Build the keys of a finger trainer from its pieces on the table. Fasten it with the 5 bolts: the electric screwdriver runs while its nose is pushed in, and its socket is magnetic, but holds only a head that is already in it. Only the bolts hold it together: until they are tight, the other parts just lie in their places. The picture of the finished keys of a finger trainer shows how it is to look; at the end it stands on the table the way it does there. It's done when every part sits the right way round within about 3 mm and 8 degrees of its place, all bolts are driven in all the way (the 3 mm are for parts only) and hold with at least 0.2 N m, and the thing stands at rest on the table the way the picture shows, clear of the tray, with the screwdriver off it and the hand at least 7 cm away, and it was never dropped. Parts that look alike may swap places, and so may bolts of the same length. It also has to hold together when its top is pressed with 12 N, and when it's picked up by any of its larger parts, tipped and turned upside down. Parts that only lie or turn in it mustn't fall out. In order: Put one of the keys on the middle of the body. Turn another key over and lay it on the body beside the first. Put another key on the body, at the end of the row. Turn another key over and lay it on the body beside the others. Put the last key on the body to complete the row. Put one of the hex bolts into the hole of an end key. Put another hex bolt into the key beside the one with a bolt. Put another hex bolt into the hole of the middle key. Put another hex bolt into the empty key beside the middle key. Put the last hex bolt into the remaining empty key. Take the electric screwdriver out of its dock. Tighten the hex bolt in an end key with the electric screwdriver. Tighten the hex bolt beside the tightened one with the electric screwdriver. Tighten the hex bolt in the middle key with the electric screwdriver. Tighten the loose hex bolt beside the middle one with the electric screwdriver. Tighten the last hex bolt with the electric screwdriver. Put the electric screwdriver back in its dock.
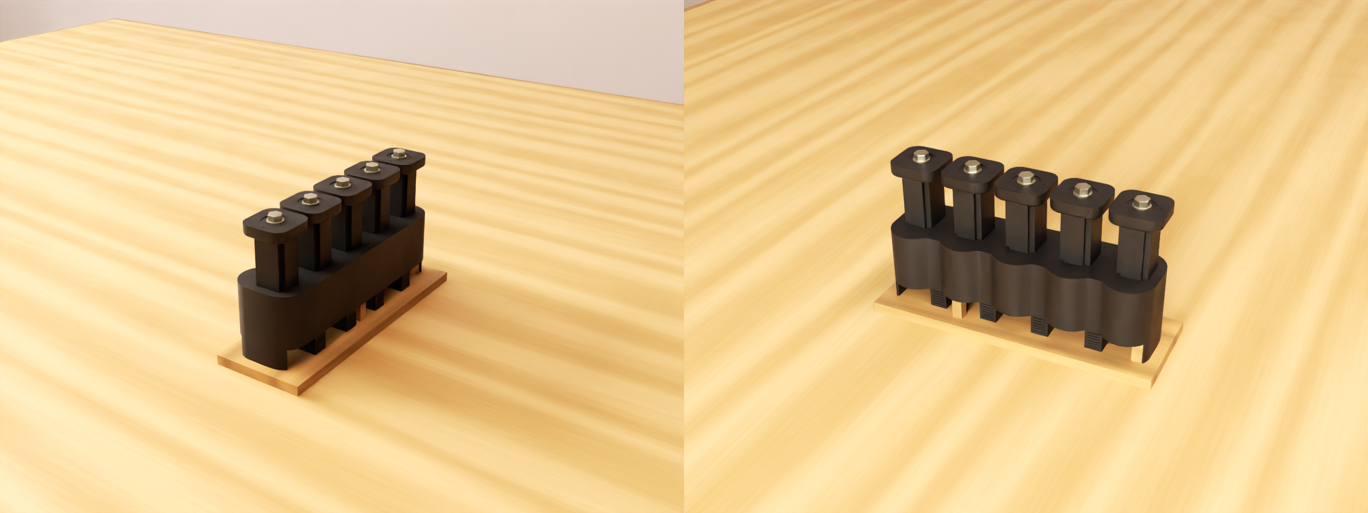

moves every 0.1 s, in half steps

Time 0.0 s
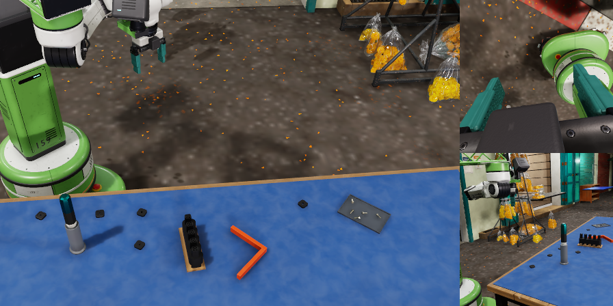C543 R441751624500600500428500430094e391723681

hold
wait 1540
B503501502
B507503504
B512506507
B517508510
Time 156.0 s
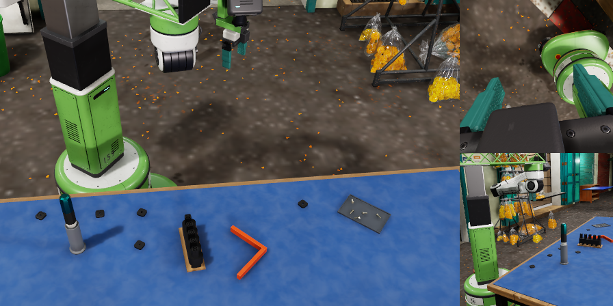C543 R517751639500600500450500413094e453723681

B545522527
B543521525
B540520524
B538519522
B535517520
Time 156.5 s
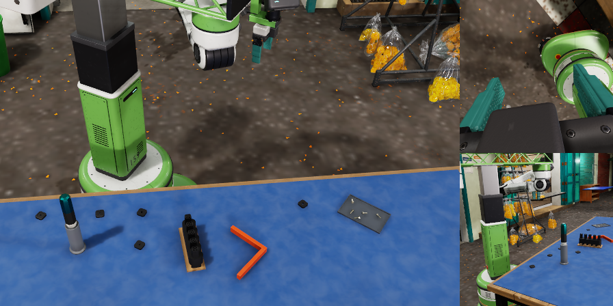C543 R541751649500600500458500409094e473723685

B531515518
B527513516
B522511514
B518509511
B514507508
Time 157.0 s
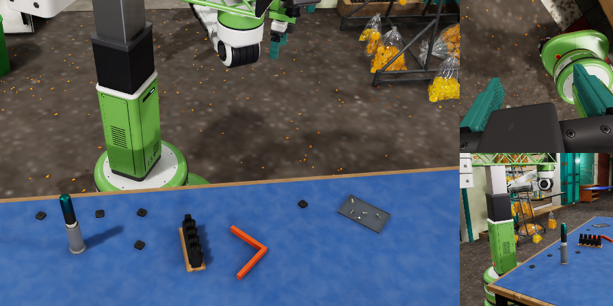C543 R554751656500600500463500407094e485723688

B509504505
B504502502
hold
hold
hold
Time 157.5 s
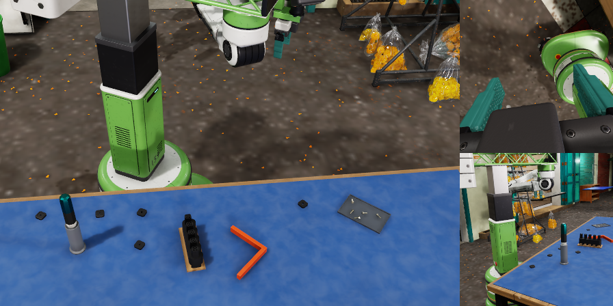C543 R558751658500600500465500406094e488723689

hold
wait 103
R502502500
R512518500e500492500
R524538501e502482502
R536562503e506468506
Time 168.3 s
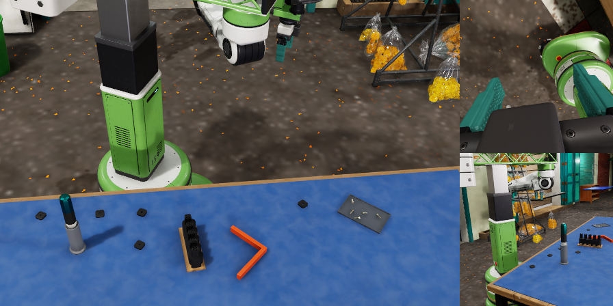C543 R561757658500600500465500406094e488721689

R546582503e520468510
R552590501e538496513
R556590495500504498500
R555572463500514498500
R548546429500524500460
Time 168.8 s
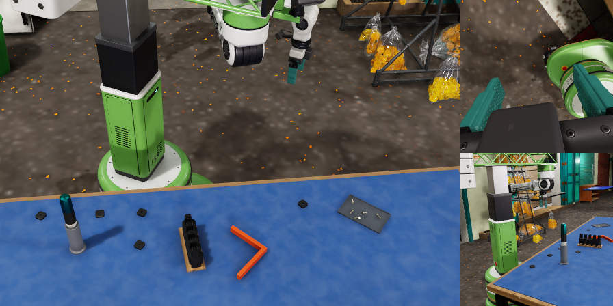C543 R575778654500600500458500409094e500724692

R540530407500534500460
R534520399500542498460
R528514395500546498460e618508499
R526508393500548500462
R524508395500548500500
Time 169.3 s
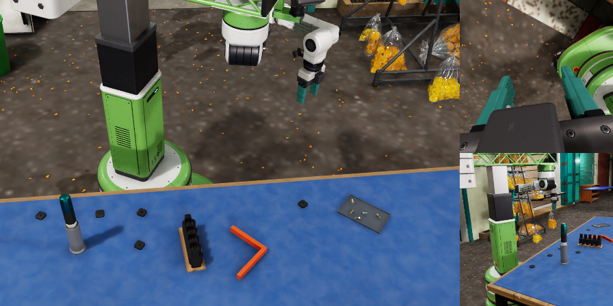C543 R583783627500600501426500432060e531727693

R520508396498548500500
R518506398498548500500
R518502398500548500500
R514502392500548500500
R507502386498548500500e630504419
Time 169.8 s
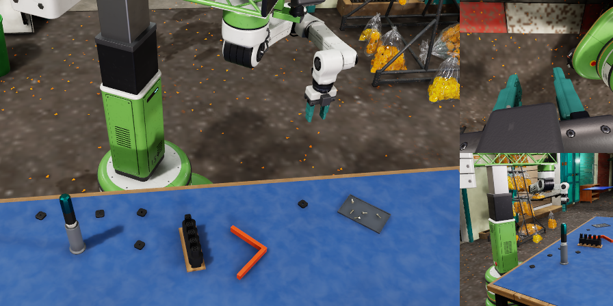C543 R587784598500600501404500471045e566730681

R506504388498548500500
R506506390500548498500
R506512388500548498500
R503514386498548500500
R502518392498548500500
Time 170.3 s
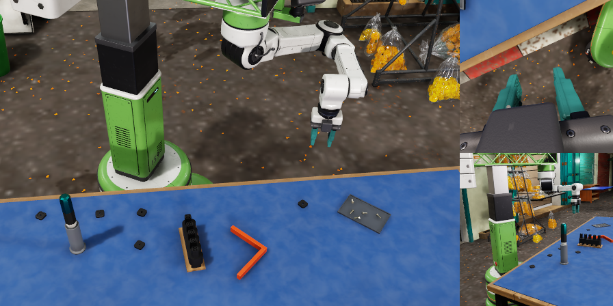C543 R589787569500600500401500515045e595732653

R498522396500548500500e560504393
R492528398500548500500
R486534398498546500500
R478544406498546500500
R470550415498546498500
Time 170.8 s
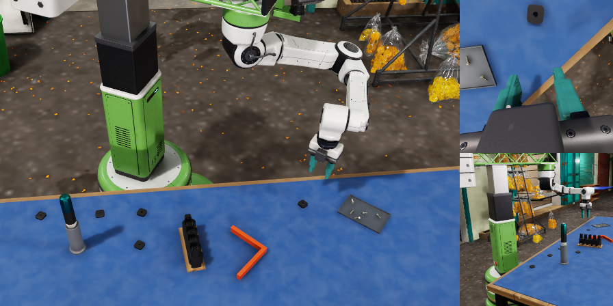C543 R586795545499600500414499552045e607736624

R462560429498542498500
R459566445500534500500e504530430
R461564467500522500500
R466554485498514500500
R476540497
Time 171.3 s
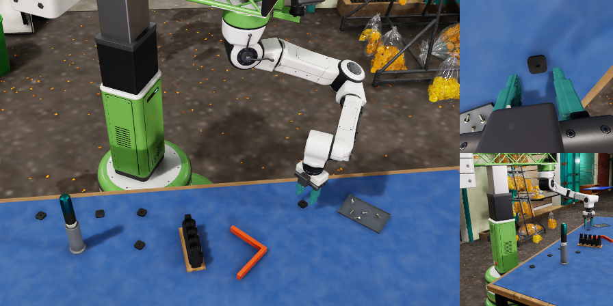C543 R576811532500600500432500573045e608744608

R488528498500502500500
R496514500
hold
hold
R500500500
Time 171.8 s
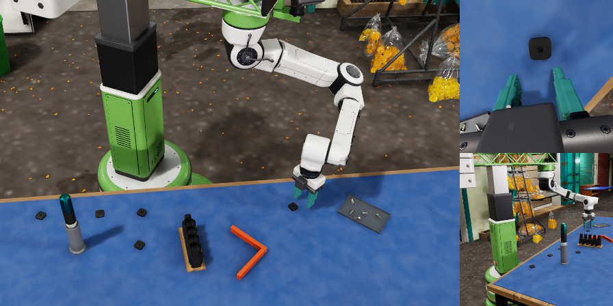C543 R574815532500600500432500574045e607747607

hold
hold
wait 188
R500490500
R498470500
R484460496500502500500
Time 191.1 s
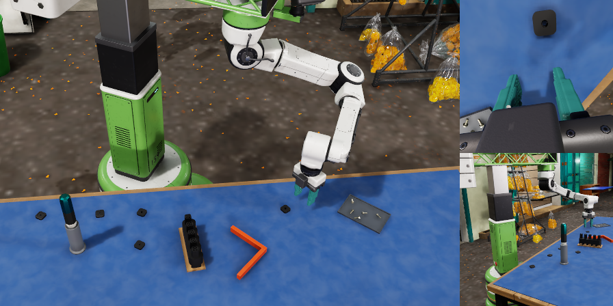C543 R574811532500600500432500573045e607745607

R452472481500506500500
R431492470500508500500
R435516469500508500500
R456528479498506500500e491518456
R476532489
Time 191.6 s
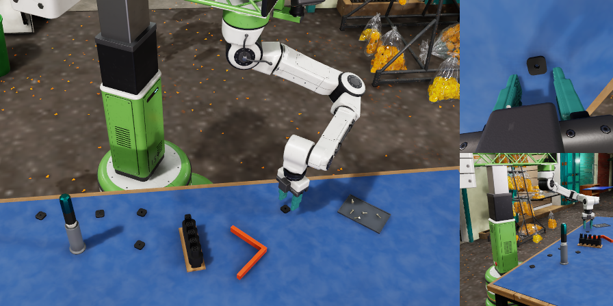C543 R560813526500600500437500577045e606748595

R490524494500502500500
R498512498
hold
hold
hold
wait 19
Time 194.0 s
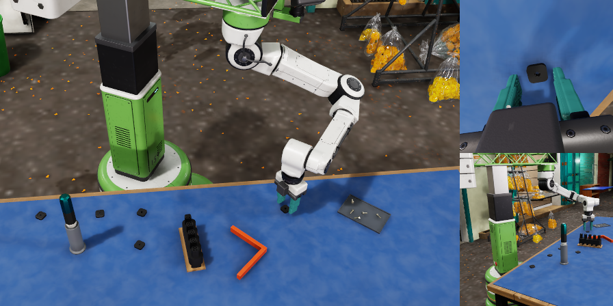C543 R560815525500600500437500578045e606749594

R498508500
R498520500500500502500
R498522500
R498512500
R498506500
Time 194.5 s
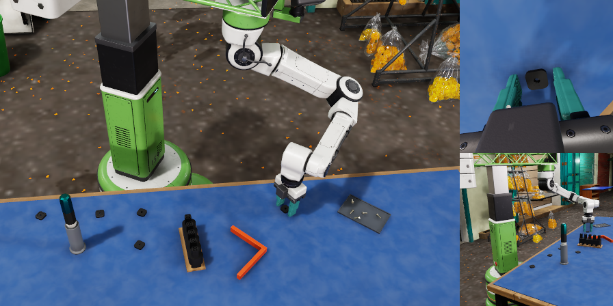C543 R559819525499600500437500578045e605751594

R500502498
R500500498
hold
R500500500500500500473
hold
hold
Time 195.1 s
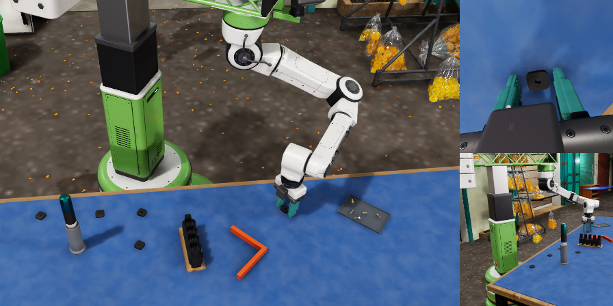C543 R559819525499600500437500578041e605752594

hold
hold
hold
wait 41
R500492500
R500474500
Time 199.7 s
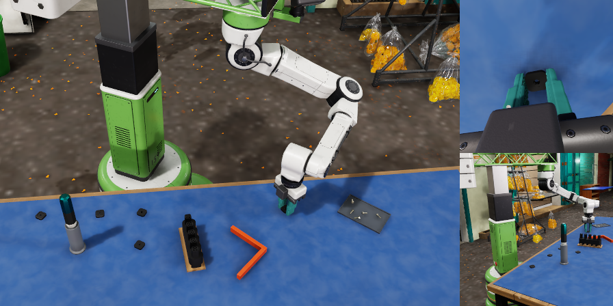C543 R559819525499600500437499578027e605751594

R494452496500506500500
R476434487498522500500
R457428475498540500500
R435434463498558500500
R423446456498568500500e490458400
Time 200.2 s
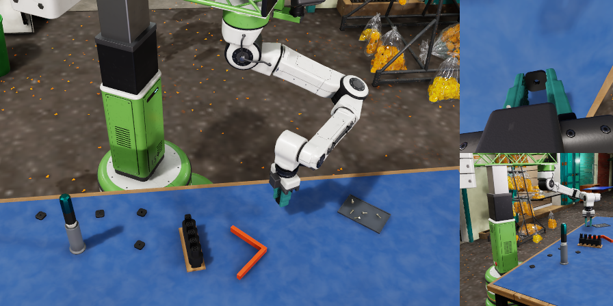C543 R553805521499600499454501589027e606743583

R413458454498572500500
R409466452496574500500
R407472452496574500500
R409478450496574500500
R409484448496574498500
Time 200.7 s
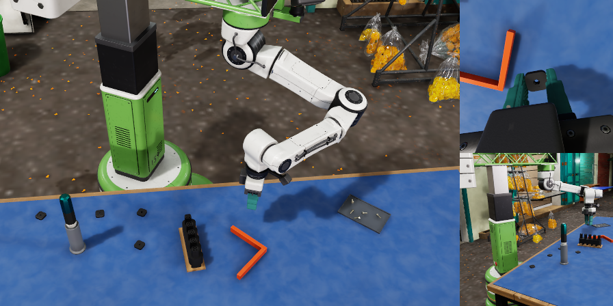C543 R527794508498600497527503596027e597736555

R409488448496574498500e440478407
R409492452496574498500
R411494454494572498500
R411498454494570498500
R415498454496566498500e431484438
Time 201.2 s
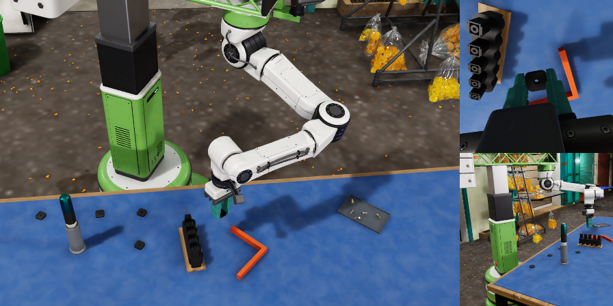C543 R503793495498600495581505558027e579732532

R425498458496558498500
R437502463496548498500
R445508471498534500500
R455510477498520500500
R472514485
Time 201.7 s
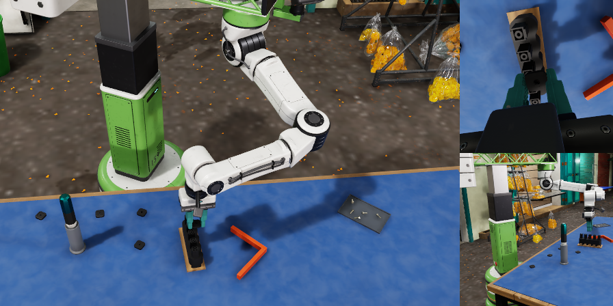C543 R487794486497600494597504523027e564730522

R488514492498502500500
R498512498
R500508500
R500506500
R500504498
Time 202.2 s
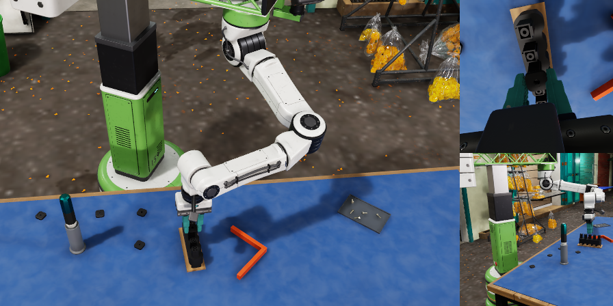C543 R485797485497600493597504523027e563732521

hold
R500500500
hold
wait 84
R498500500502502500500
R496502500
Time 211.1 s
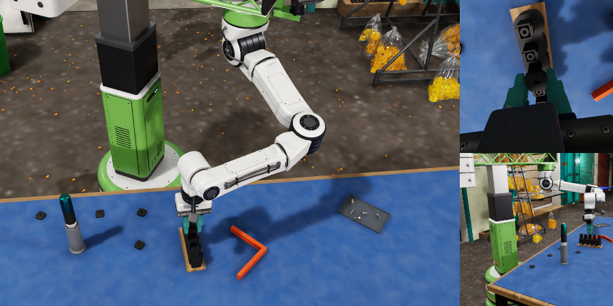C543 R485797484497600494597504522027e562732521

R496504500
R498506500
R500508500
R500508500
R500506500
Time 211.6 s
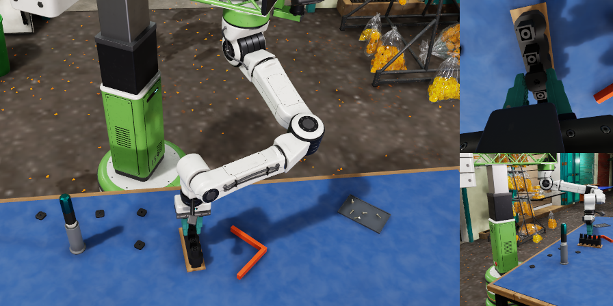C543 R485799484497600494598504522027e562733521

hold
R500500498
R498500496
R498502496502500498500
R498502498504500496500
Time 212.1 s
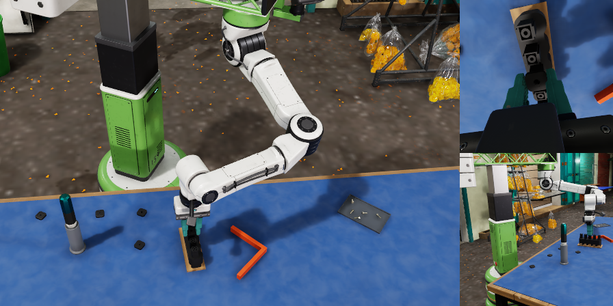C543 R485800484498600496598503522027e561733521

R500502498506500496500
R500502500508500496500
R500504500510500494500
hold
R500502500502500498500
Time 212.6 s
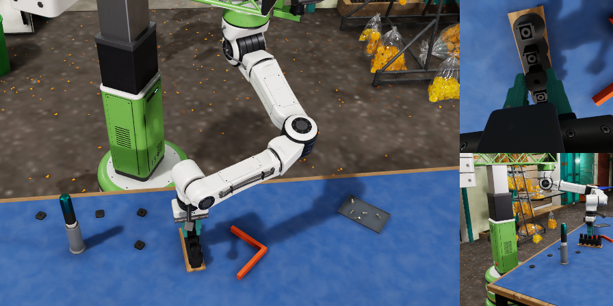C543 R485800484503600502598497522027e557733519

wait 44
R500502500500500500517
hold
hold
hold
hold
hold
hold
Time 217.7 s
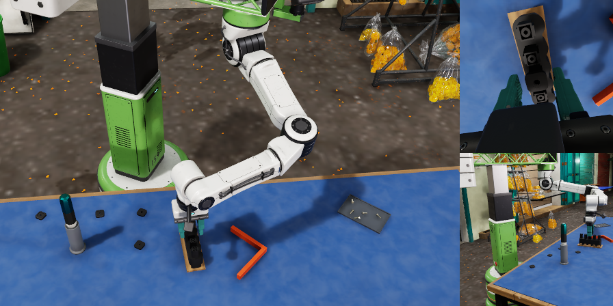C543 R485800484503600502598497522044e557733519

hold
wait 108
R500498500
R500482500e502484496
R498462500500498500500
R470454505498490502500
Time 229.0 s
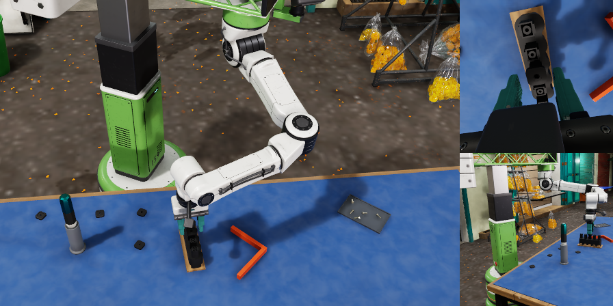C543 R484795484502600502597497523044e557730518

R434458513494478502500
R406470522488462506500e445490477
R397478526484448508500
R393484526484438512500
R391490524484434516500
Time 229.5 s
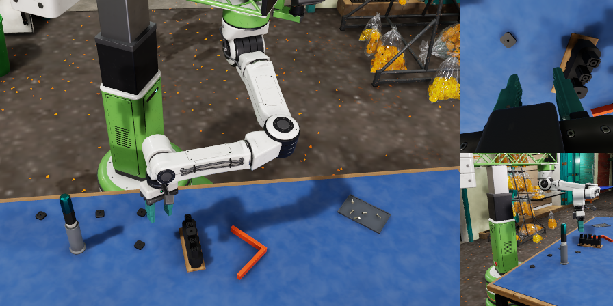C543 R459789490497599490579509561044e544729513

R392496522484434518500e426508486
R392500522484436520500
R390500520486436522500
R390500520489436524500
R392502522489436526500e412518500
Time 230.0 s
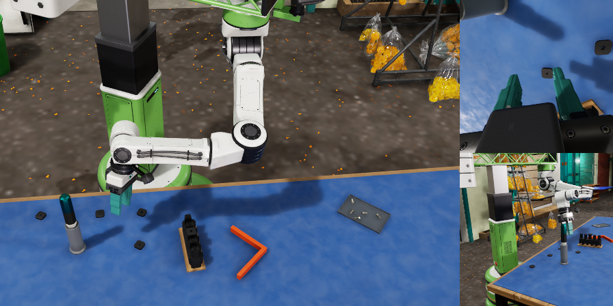C543 R430788495488596473528529592044e522733510

R392506522489436530500
R392510522491438532500
R393512524493438534500e410526520
R395516524493440536500
R397518524493442538500
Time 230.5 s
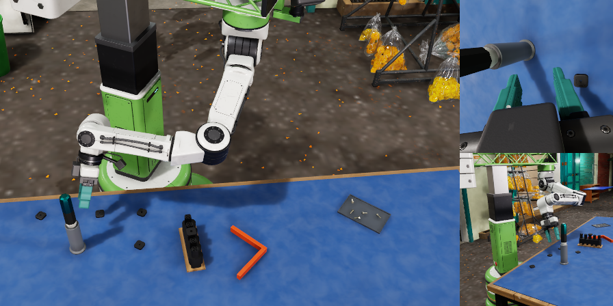C543 R402792502480588457466535587044e498739515

R399520524495442540500
R401522526495444542500e415530544
R403526524497446542500
R406530522497448544500
R416540520497456540500
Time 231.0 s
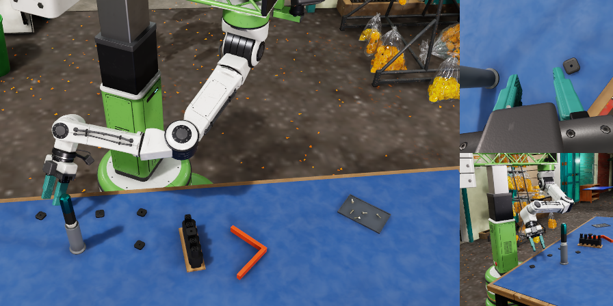C543 R376799508474578443419514557044e476748527

R426548516499464534500
R446552511499476524500
R466552509498486516500
R486544502498492508500e486514518
R496534498500496504500
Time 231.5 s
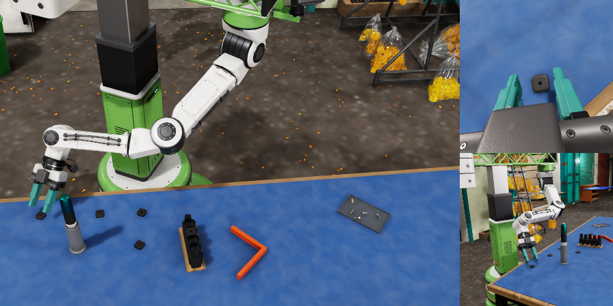C543 R366811510472573438409501542044e464755538

R500518498
hold
hold
hold
R500500500
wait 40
R500502500
R500514502
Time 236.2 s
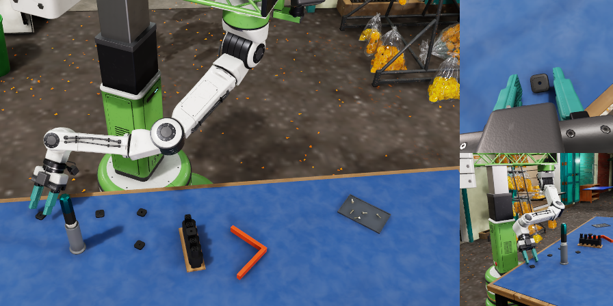C543 R366813510471573438409500542044e464756539

R498520502502500500500
R498516500
R500508498
R500504500
R500502500
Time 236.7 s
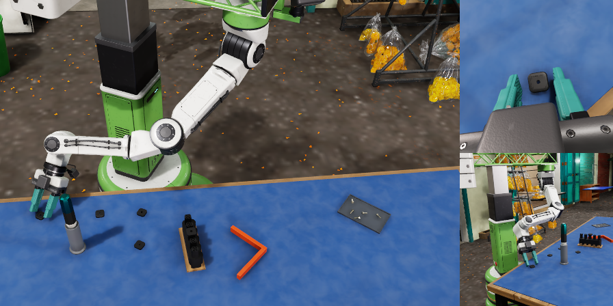C543 R365817510472574439409500542044e464757540

R500500500500500500474
R500500500
hold
hold
hold
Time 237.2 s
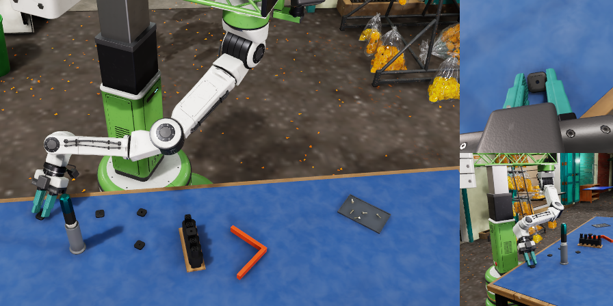C543 R365817510472574439409500542027e464757540

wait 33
R500498500
R504482500500500498500
R508464500498502496500
R528464495494514480500
R548476493489528460500e519474470
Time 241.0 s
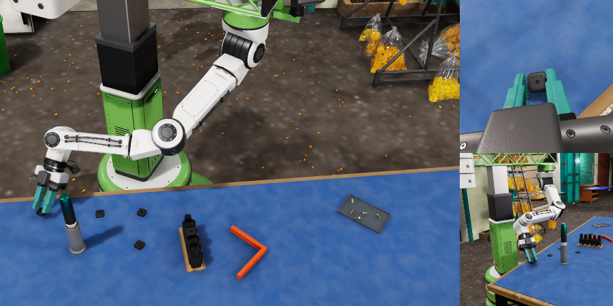C543 R368811510473574438411506546027e466755537

R556488491487536446500
R556494491487540440500
R558496491489542438500
R558494491491542438500e508466478
R558496491495542438500
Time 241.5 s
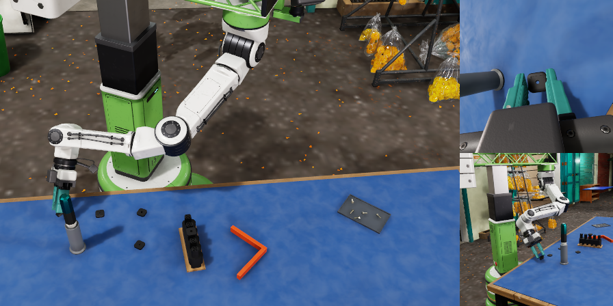C543 R383809508490576436448551569027e469747530

R558496491497542438500
R558498493499542438500
R556500493499542438500
R554500493503542438500e498470492
R556500493505542438500
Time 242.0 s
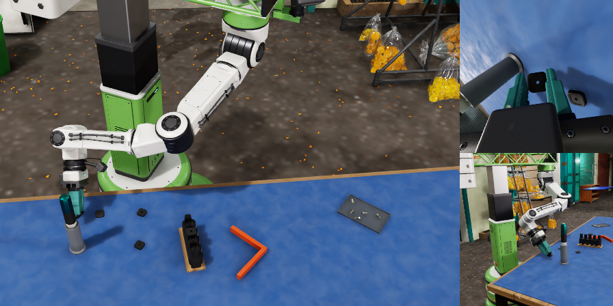C543 R398809506508576436512563576027e471740527

R556502493507540438500
R556504493509540438500
R556502493513540438500
R558502495515540438500
R556504495515538442500e500482494
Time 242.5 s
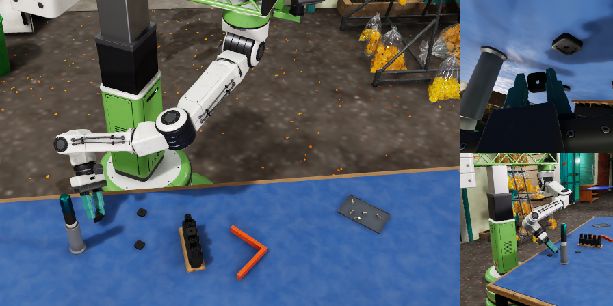C543 R413810504526572436568533565027e472735524

R550506493515534446500
R544510493513524458500
R536516497509516472500
R522520498504508486500
R506522498
